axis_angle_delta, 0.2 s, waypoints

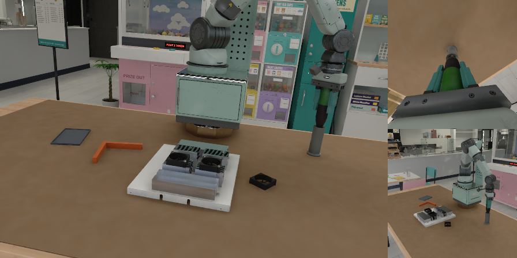R 103 396 172, 0 0 -100, -57 -82 0, 37. Camera 1210 152 428, -93 -17 -33, -20 98 7

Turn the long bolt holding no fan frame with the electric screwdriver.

position: 0.0 0.1 -0.4; rotation: -0.06 -0.21 0.98 0.7; gripper: 0.0
